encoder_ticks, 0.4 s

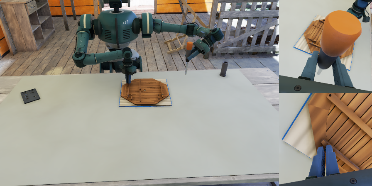R joints 67 4 -86 102 -111 97 136, 324 66 40, 0 0 -100, 65 76 -1, 5. L joints 35 82 -21 77 -45 98 -80, 406 442 247, 13 -79 -60, -99 -17 1, 29. Torso joints 324. Base. Camera 1610 95 793, -83 3 -55, 5 100 -1
2816,2097,1067,3211,781,3147,3600,5,2445,2986,1808,2927,1531,3162,1137,29,324,0,0,2048

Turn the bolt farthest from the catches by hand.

2816,2097,1067,3211,781,3147,3600,4,2445,2986,1809,2927,1532,3163,1138,0,325,0,0,2048
